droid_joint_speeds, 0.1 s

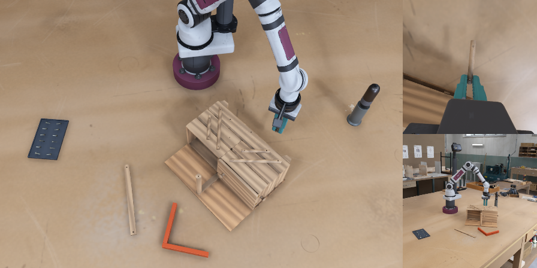R joints -35 34 109 -11 42 -120, 318 218 75, 0 1 -100, 60 80 1, 10. Camera 879 -82 1090, -49 5 -87, 13 99 -1

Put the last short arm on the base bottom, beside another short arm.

[0.01, -0.15, 0.00, -0.10, 0.20, 0.65, 0.91]
